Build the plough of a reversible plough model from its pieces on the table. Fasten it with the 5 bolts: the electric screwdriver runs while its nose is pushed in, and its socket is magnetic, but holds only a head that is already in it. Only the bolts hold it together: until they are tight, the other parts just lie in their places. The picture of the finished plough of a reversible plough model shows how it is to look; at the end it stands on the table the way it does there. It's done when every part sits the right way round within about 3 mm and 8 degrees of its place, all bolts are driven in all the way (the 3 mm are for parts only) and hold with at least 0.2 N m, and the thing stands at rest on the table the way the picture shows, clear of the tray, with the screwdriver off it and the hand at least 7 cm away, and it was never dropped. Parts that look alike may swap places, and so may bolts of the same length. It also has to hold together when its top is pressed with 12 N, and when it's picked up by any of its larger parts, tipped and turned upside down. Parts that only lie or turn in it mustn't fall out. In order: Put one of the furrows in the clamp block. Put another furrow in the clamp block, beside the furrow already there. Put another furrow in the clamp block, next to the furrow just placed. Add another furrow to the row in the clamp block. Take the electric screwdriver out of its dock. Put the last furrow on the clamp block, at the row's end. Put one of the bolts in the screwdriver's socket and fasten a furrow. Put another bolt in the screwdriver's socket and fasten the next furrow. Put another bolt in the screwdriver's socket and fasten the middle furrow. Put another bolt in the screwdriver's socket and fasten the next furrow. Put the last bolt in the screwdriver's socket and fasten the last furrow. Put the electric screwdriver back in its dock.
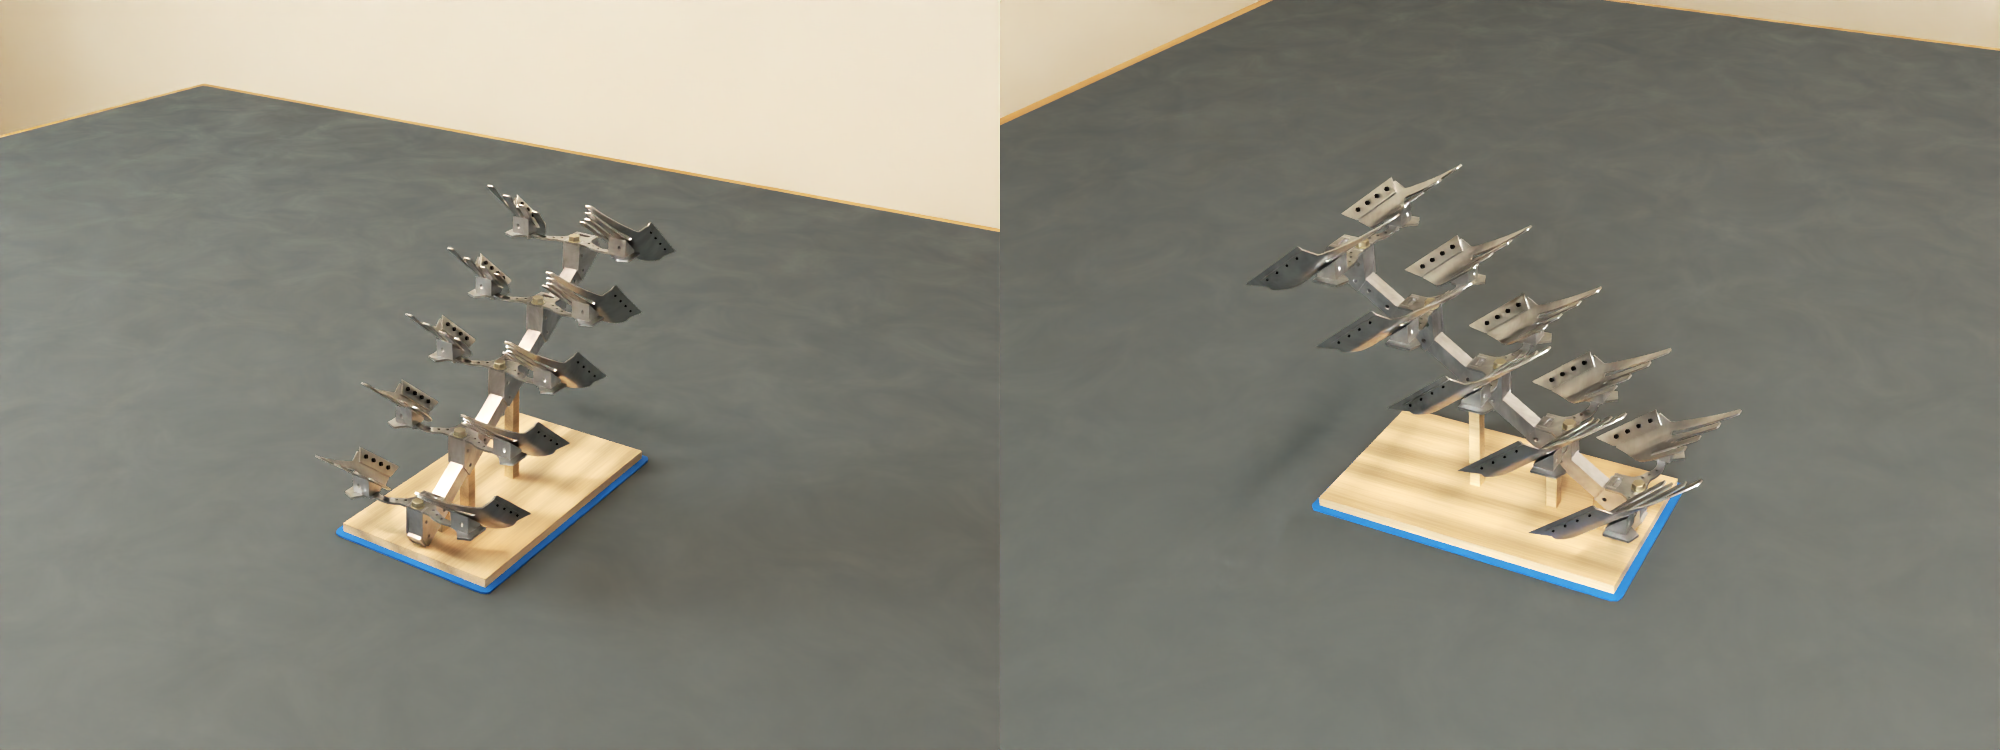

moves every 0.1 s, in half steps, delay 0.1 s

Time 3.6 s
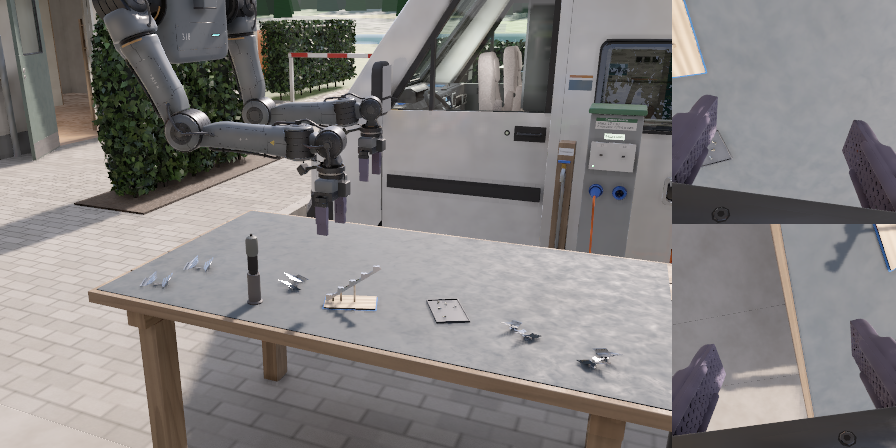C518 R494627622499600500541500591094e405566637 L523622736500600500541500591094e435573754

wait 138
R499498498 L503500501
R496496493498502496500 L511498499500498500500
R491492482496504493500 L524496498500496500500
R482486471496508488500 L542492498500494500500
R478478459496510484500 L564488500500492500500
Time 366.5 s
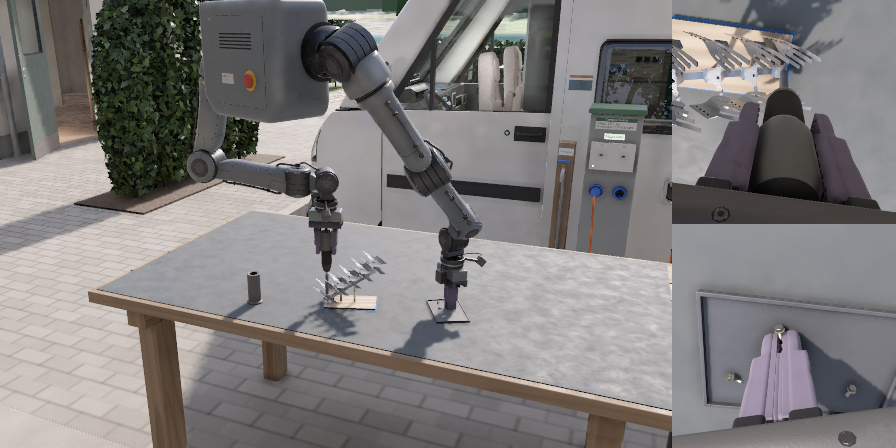C518 R580705668500600501535500407002e552589614 L489665681499600499401500516037e402602698

hold
hold
hold
hold
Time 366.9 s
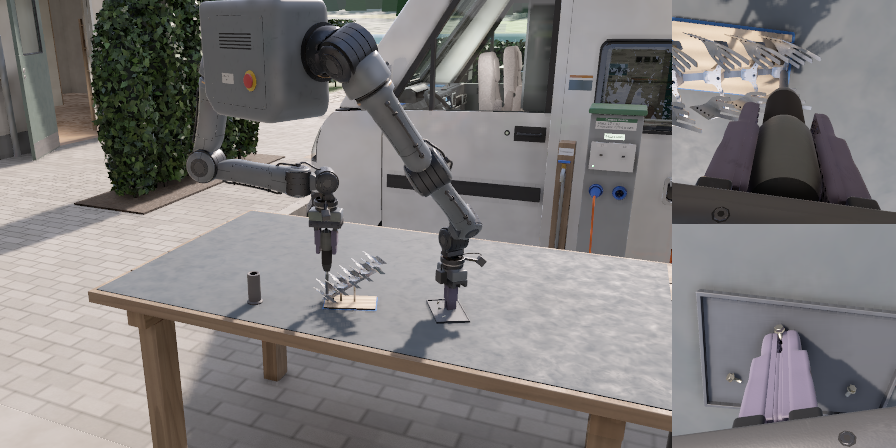C518 R580705668500600501535500407002e552589614 L489665681499600500401499517037e402602698

hold
hold
hold
hold
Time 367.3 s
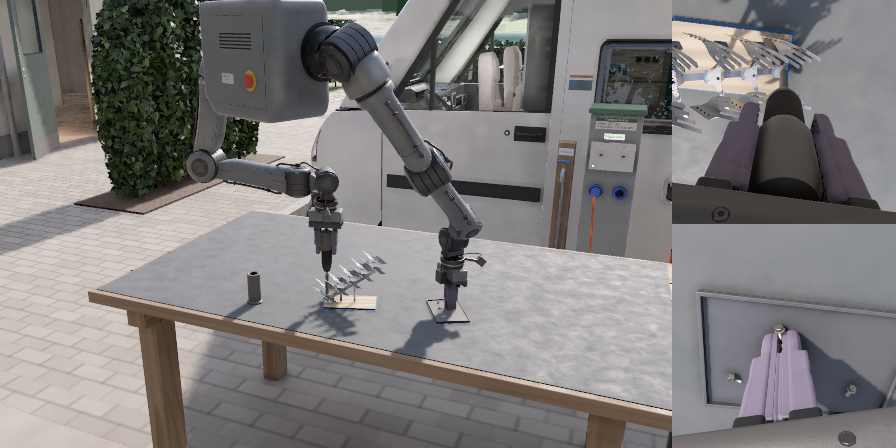C518 R580705668500600501535500407002e552589614 L489665681499600499401500517037e402602697

hold
hold
hold
hold
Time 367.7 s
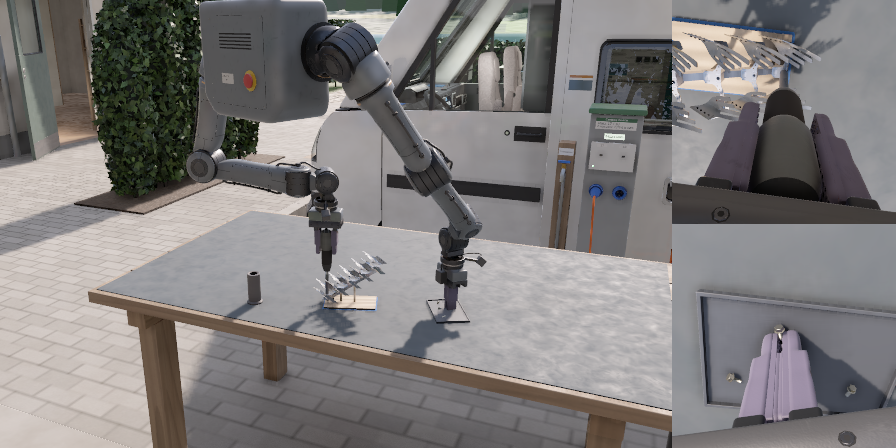C518 R580705668500600501535500407002e552589614 L489665681499600500401499517037e402602698

hold
hold
hold
hold
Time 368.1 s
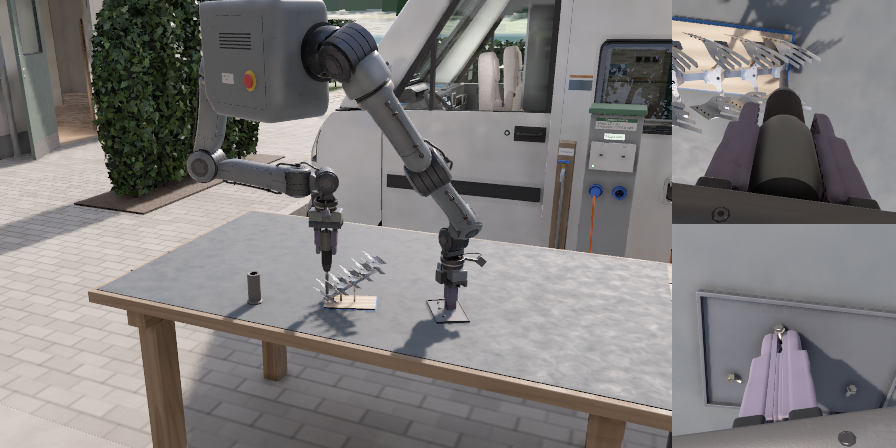C518 R580705668500600501535500407002e552589614 L489665681499600499401500517037e402602697

hold
hold
hold
hold
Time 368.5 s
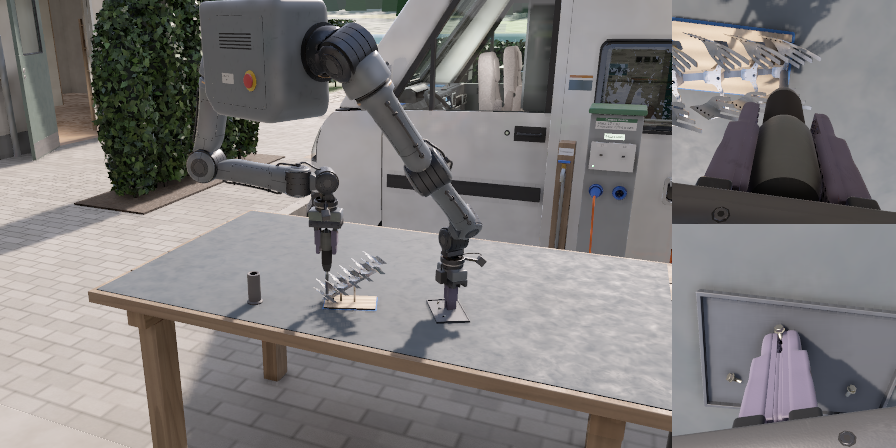C518 R580705668500600501535500407002e552589614 L489665681499600499401500517037e402602697

hold
hold
L500502500500496500500
L498498501500492500500
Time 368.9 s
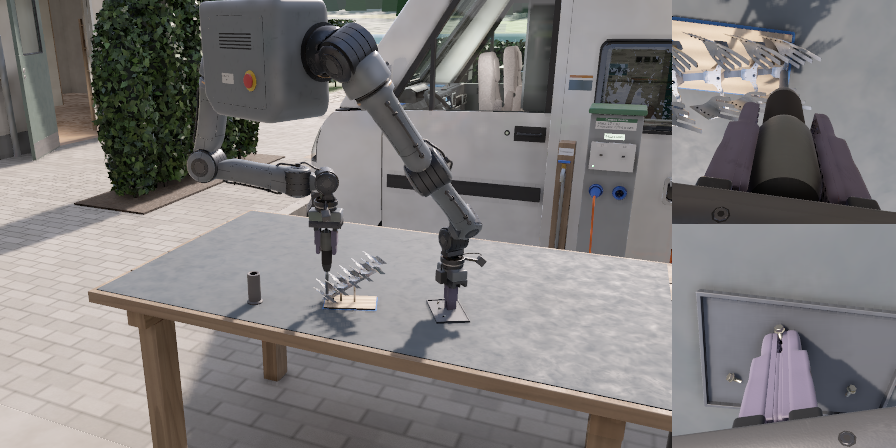C518 R580705668500600501535500407002e552589614 L489665681499600499401499516037e402602698

L497494499502492499500
L498492501
L498486501500500500500
L498484501
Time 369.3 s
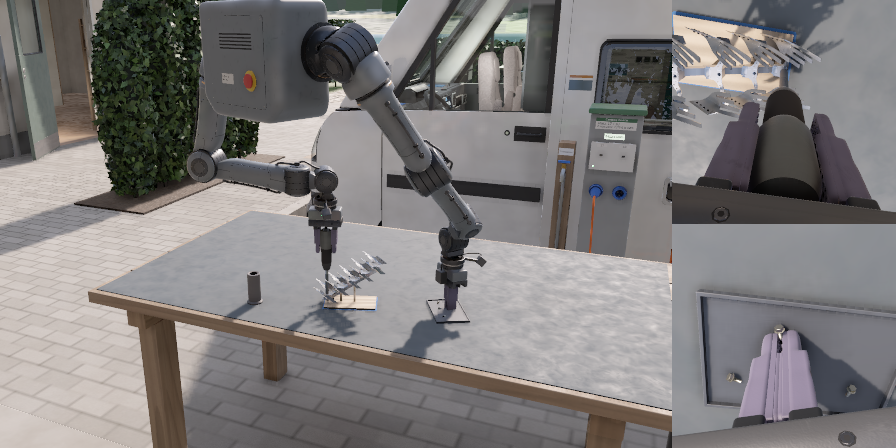C518 R580705668500600501536501407002e552589614 L489664681500600500401500512037e402602699

L500490500
hold
hold
hold
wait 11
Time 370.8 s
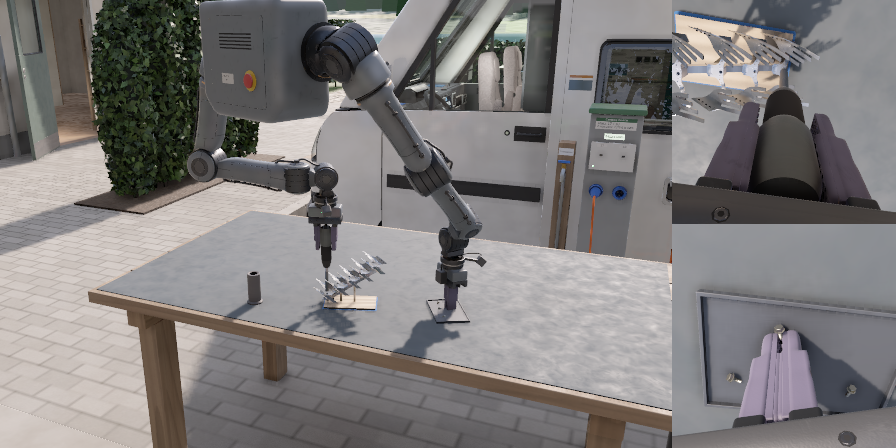C518 R580705668500600501535501407002e552589614 L489662681500600500401500512037e402602700

hold
hold
hold
hold
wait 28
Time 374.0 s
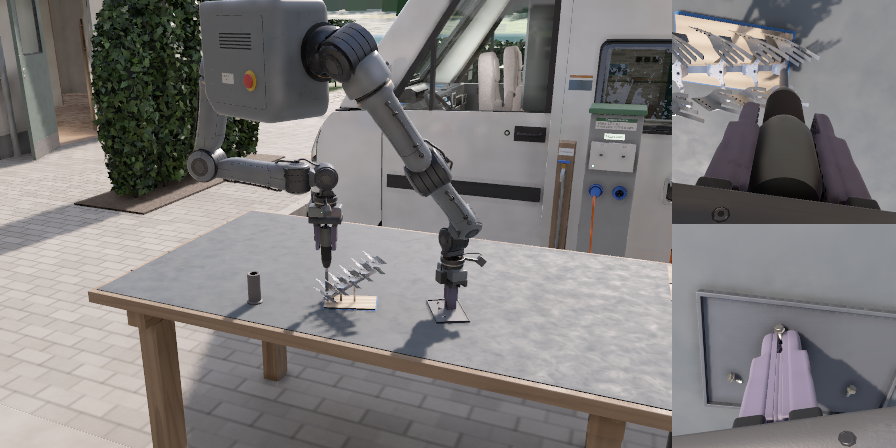C518 R580705668500600501535501407002e552589614 L489662681500600500401500512037e402602700

hold
hold
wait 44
R499498498 L499494498
R499490498 L499484498
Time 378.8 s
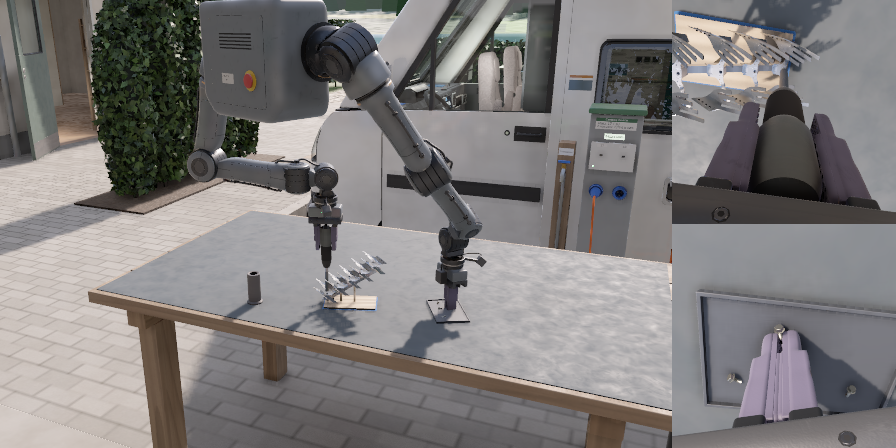C518 R580705668500600501536500407002e552589614 L489662681500600500401500512037e402602700

R503480501500502500500 L499474498
R503476501500508500500 L500466500
R498480501499516503500 L503464501
R497490499500528504500 L503470501501498497500
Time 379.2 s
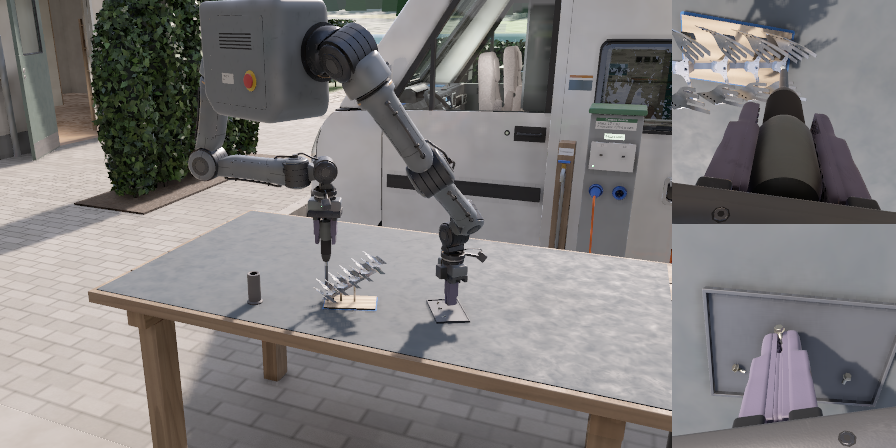C518 R580701668500600500529500404002e553589610 L489655681500600500401500512037e402601704

R500494500500542504500 L507472501502498495500
R500492500498554505500 L512460501503500489500
R500490500498564508500 L521444500505500484500
R498490501496570509500 L527428499506498477500
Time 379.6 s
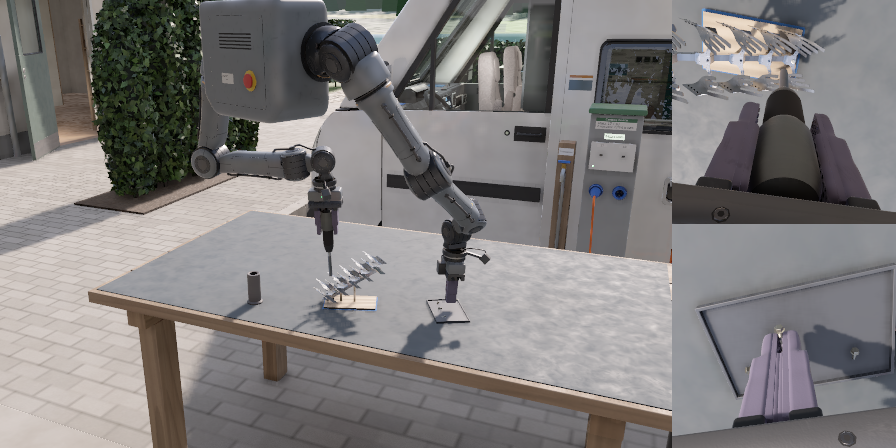C518 R580699668495600501490500401002e551590610 L491647681508600503401508512037e404600712

R499490503494572510500 L537420496506496472500
R498490501494572510500e480512509 L549422494505496470500
R498490501493570508500 L562436489504496469500
R499492498491570509500 L574460485501498468500
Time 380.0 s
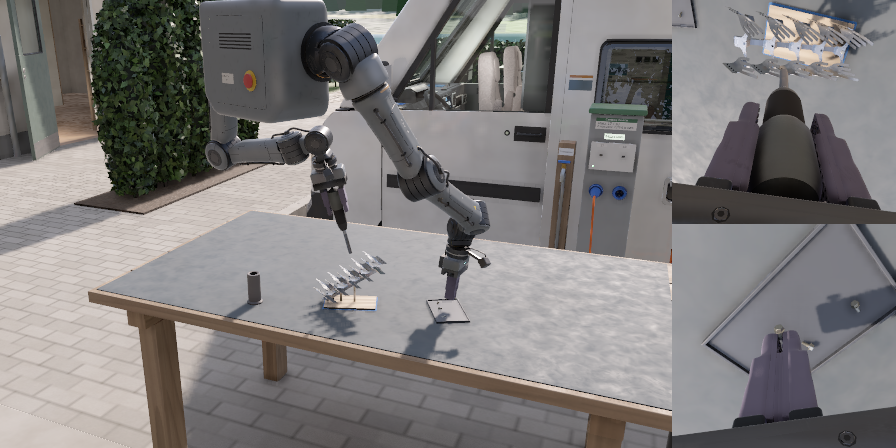C518 R579697668488599501439493421002e547593611 L502630680530595507405530509037e414597727

R500490500491572509500 L582490488496498468500
R499490503490572510500 L584520487494498467500
R498492501487570509500 L583544485492500468500
R499492503487570509500 L585560489489500467500
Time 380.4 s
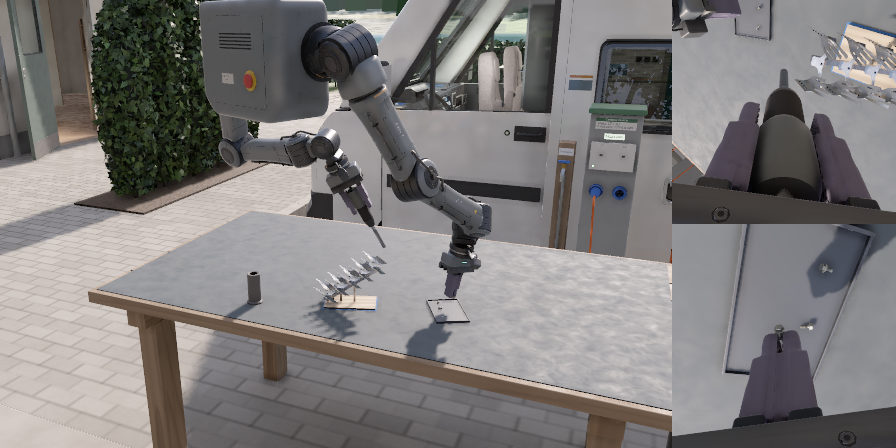C518 R579695668481598501408483465002e544594614 L520634677552585505415552507037e420597728

R499490498485570510500 L578566485486500469500e486518457
R496490497485570510500 L568564487487502471500
R499490503482570509500 L562554489487502475500
R500490500481570510500 L552544491488500482500
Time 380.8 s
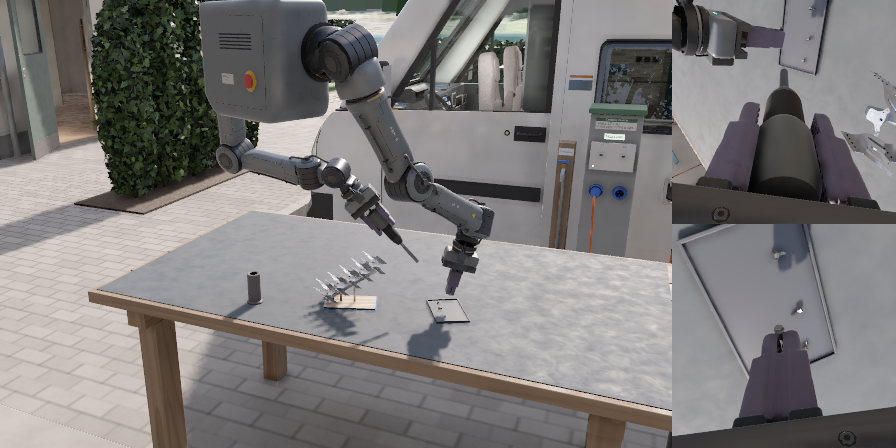C518 R578692668475597501405475520002e540595617 L536648674569572496428569502037e420600720

R500490500481570510500 L544532493492500486500
R500490500481568510500 L532522496495502491500
R498492501481568510500 L522516502
R501490502478568510500 L514512504
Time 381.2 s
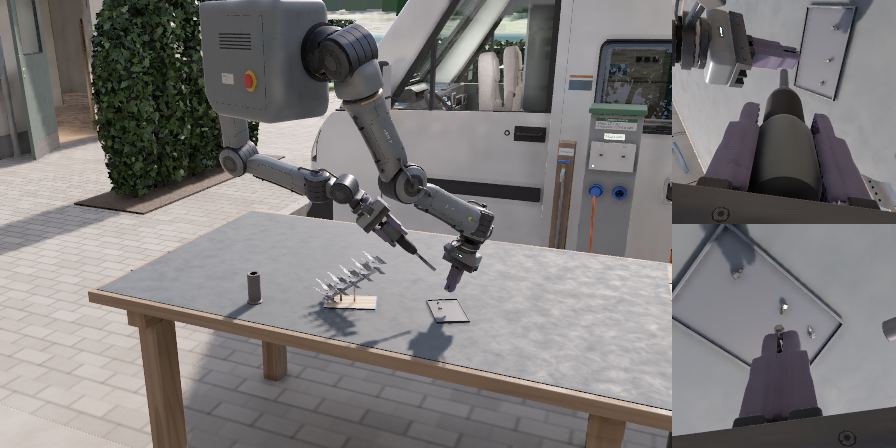C518 R578690668468595503432475569002e537596620 L544653673574567492432574499037e424601717

R501490502476568510500 L507506501
R499490503474566511500
R501490502474566511500 L501500502
R501488502473566510500
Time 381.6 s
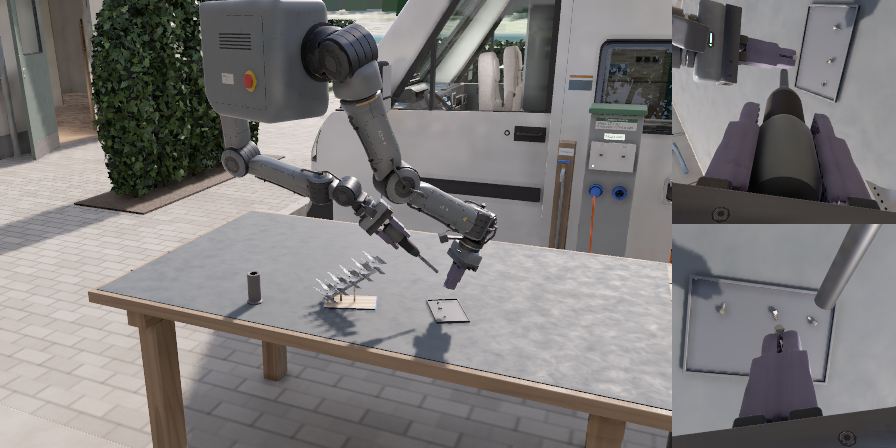C518 R578688668462592503472486595002e534596623 L545654673574567492432574499037e424601716

R501490502472566511500
R498492501472562511500
R501492502473556510500
R502492499477548508500 L500498500499500498500
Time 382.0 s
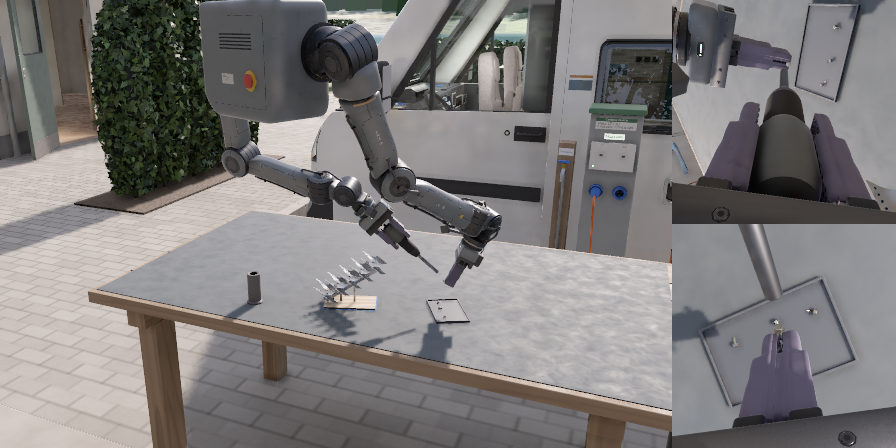C518 R578686668455589504526509596002e532596627 L545654673574567492432574499037e424601716

R502494499483536507500 L500498500
R500496500488524504500
R501496502492514502500
hold
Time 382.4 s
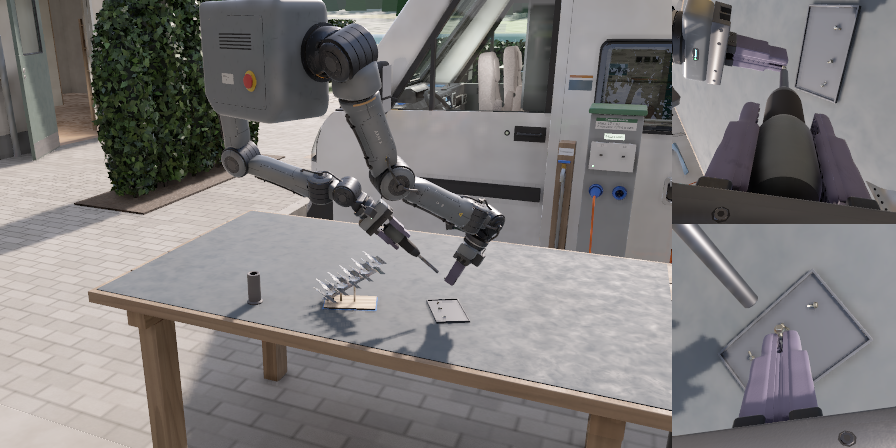C518 R578685669453588504544519588002e532596629 L545654673574567492433574499037e424601716

hold
hold
hold
hold
hold
hold
hold
hold
hold
hold
hold
hold
hold
R500500500
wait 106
L500500500e505498504
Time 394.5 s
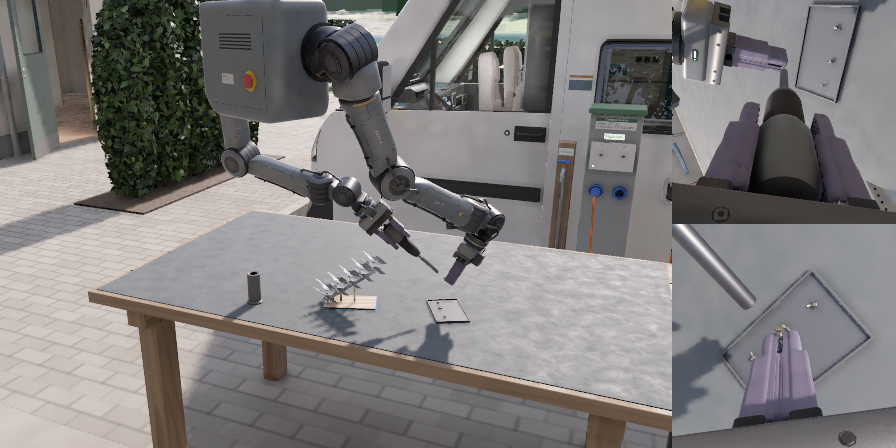C518 R578685669453588504545520587002e532596629 L545654673574567492433574499037e424601716

L503502501
L507506501
L511508499
L512508498
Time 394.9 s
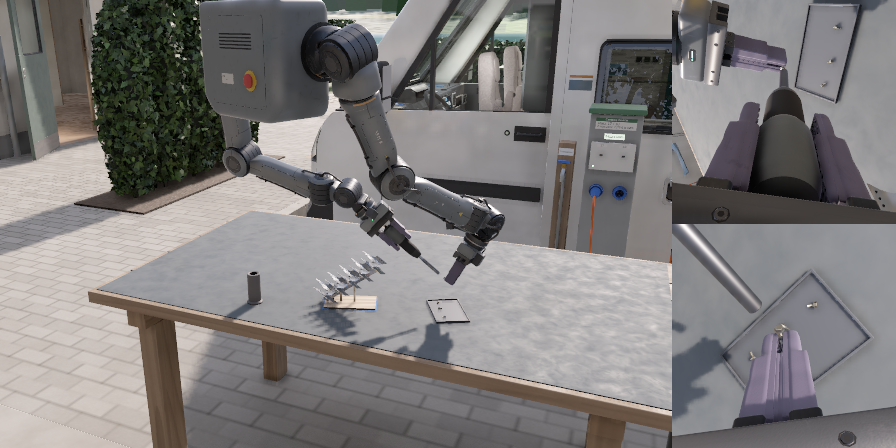C518 R578685669453588504545520587002e532595629 L546656673574567492433574499037e426601716

L512508498
L511508499
L509508500
L508504498
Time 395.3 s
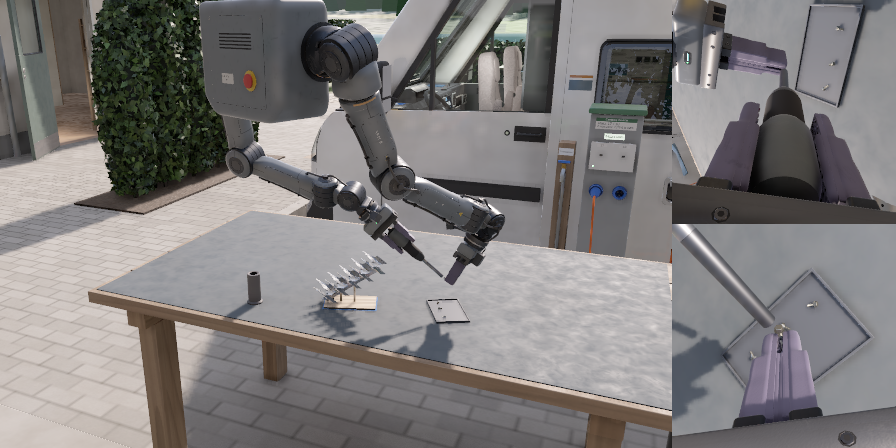C518 R578685669453588504545520587002e532595629 L548658673574567492433574498037e428601715

L506502499
L504502500
R500498500 L504502500
hold
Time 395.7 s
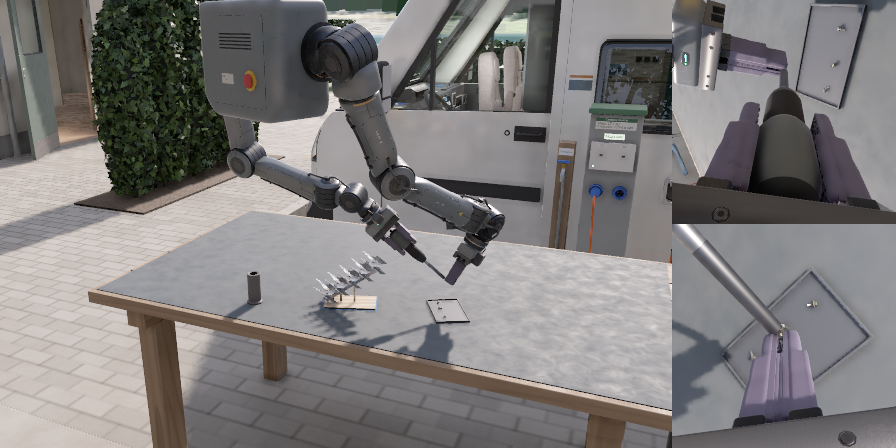C518 R578685668454588504545520587002e532596629 L549659673574567493433574498037e429601714

L502502499500500500500
hold
L502502504
R498498501501500502500
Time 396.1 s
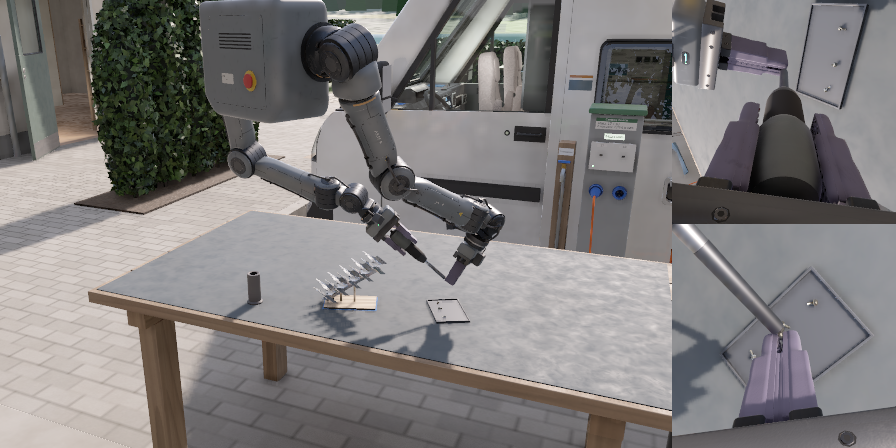C518 R578685668454589504545520587002e532596629 L550659673574567493433574498037e429602714

L503500505
hold
L501500506
R499498503506492499500
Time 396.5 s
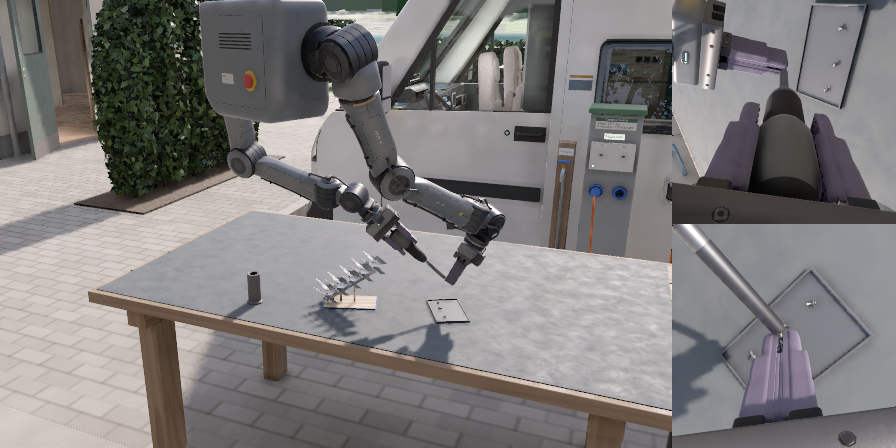C518 R578685668453588504545520587002e532596629 L550659673574567492433574498037e429601714

R500500504516480496500 L502502504
R500500504522474495500
R500500504525474496500 L502502499
R501500506525472496500
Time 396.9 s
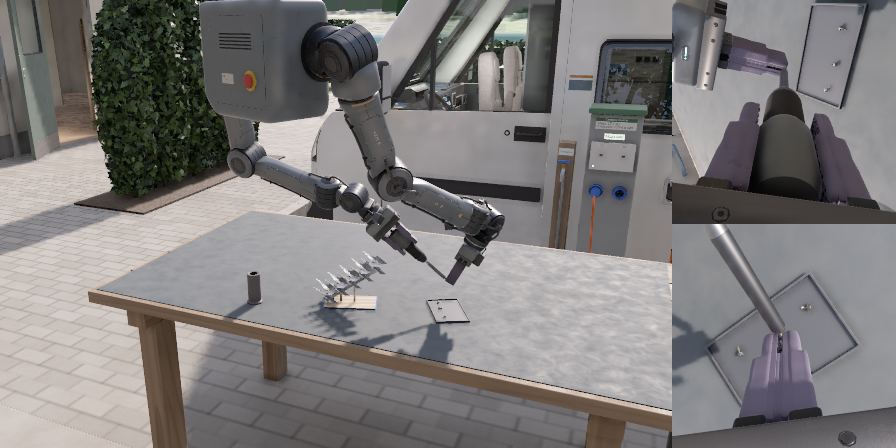C518 R579685669456589509533507594001e531596628 L550659673574567492433574498037e429601714

R501498506522472495500 L501502502
R500496504516482496500 L499500503496494500500
L499502503485484501500
R498498501501498502500 L500502500480480504500
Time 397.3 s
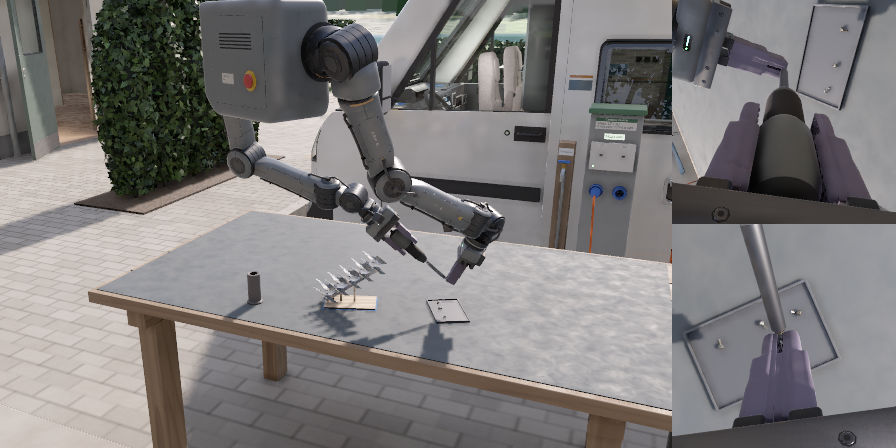C518 R579685670457589515518493598002e530597628 L549659673574566492433574491037e428602712

L502502499480480504500e495504482
L503500501479480502500
R500498500 L501500502479478502500
L500500500480478504500
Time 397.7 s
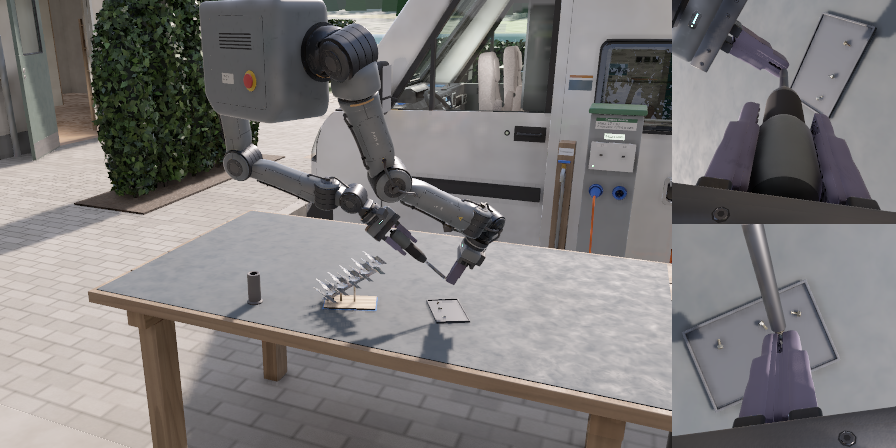C518 R579685670456589514517493598001e530596628 L549659673574566492435569469037e426603708

L502500499480480504500
L501502502479480502500
L501502502479480502500
L500500500480480504500
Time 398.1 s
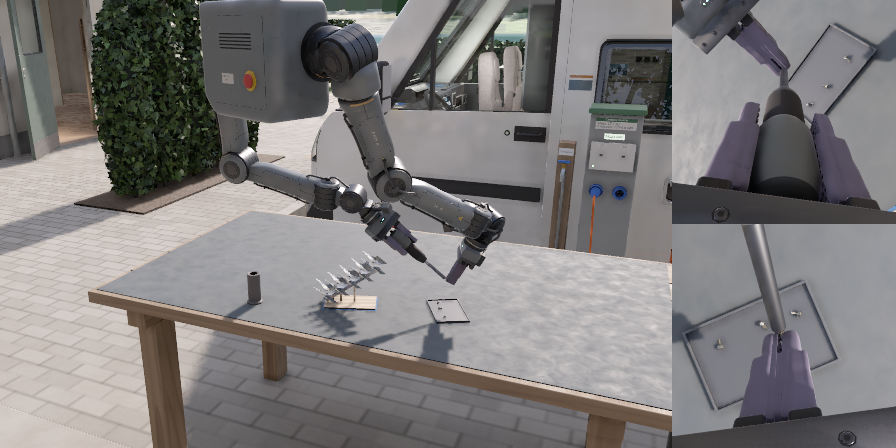C518 R579685670456589514517493598001e530596628 L550659673575566492440561448037e424604703

L502500499480480504500e499502480
L501500502480480504500
L501500502480480504500
L500500500480478504500
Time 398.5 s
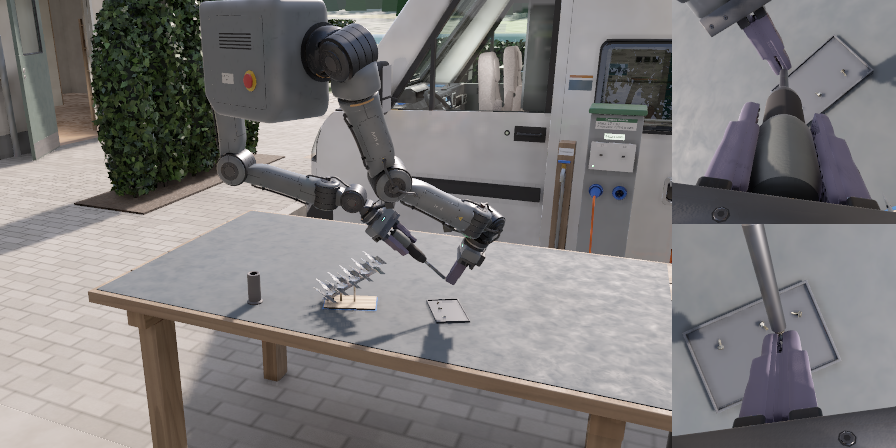C518 R579685670456589514517493598002e530596628 L550659673574567492448549430037e423604698

L500500500480478504500
L501500502480480504500
L504500503480480504500
L503500501479480502500e498498454
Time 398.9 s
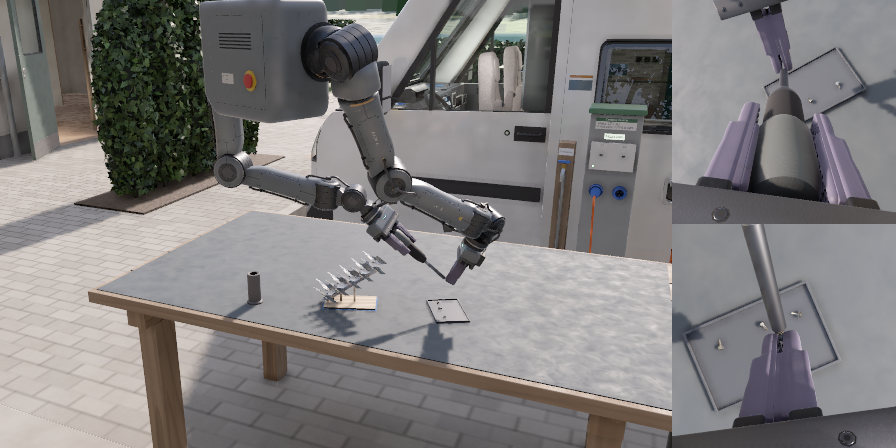C518 R579685670456589514517493598002e530596628 L550659673574567492457537417037e422604693

L503500501479480502500e497496438
L502500499481480503500e499494435
L502498499481480503500e502492436
L500498500492490502500e502492453
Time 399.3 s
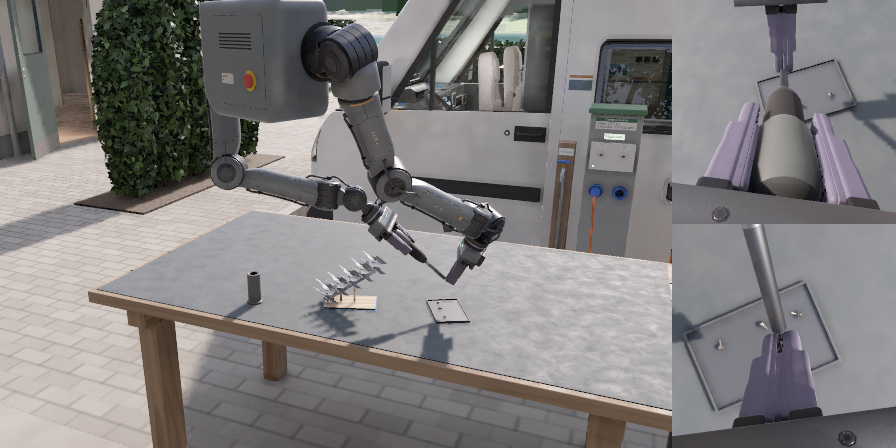C518 R579685670456589514517493598002e530596628 L550659673574567492472520406037e421603678

R500500500 L500498500509506500500
L501498502519516497500
L502498504521518498500
L501498502515512499500
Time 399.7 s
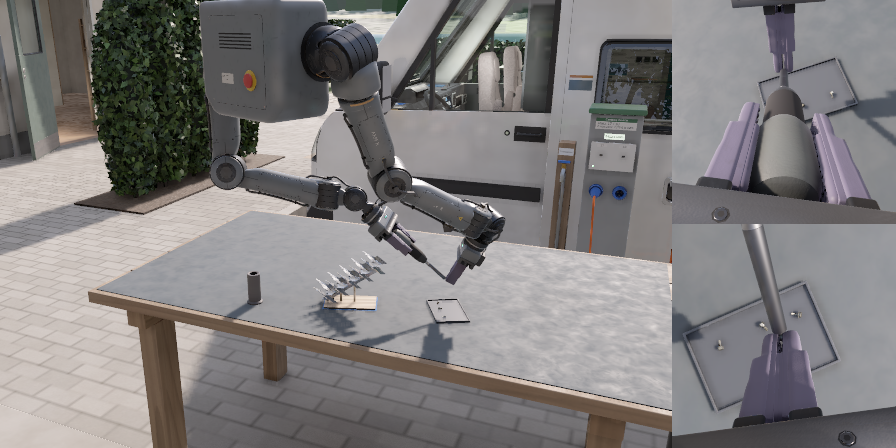C518 R579685670456589514517493598001e531596628 L550659673574567492465528411037e421603678

R502498499 L501498502
L501498502502500499500
hold
hold
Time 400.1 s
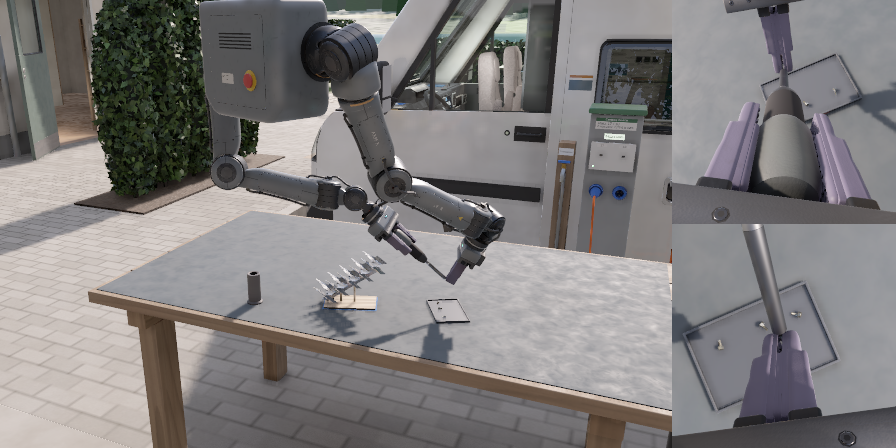C518 R579685670456589514518493598001e531596628 L550659673574567492462532413037e421603680

hold
hold
hold
hold
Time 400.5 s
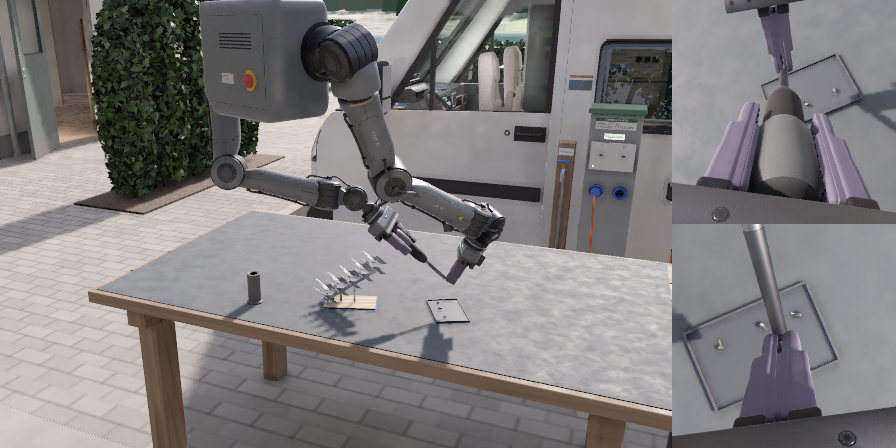C518 R579685670456589514517493598001e531596628 L550659673574567492462532413037e421603680

hold
hold
hold
hold
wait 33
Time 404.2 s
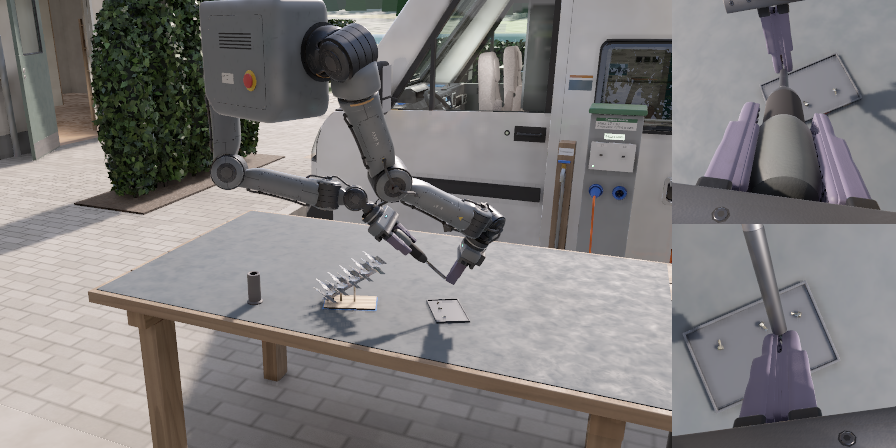C518 R579685670456589514517493598001e531596628 L550659673574567492462532413037e421603680

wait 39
R500502500500500500514
R500502500500500500510
hold
hold
hold
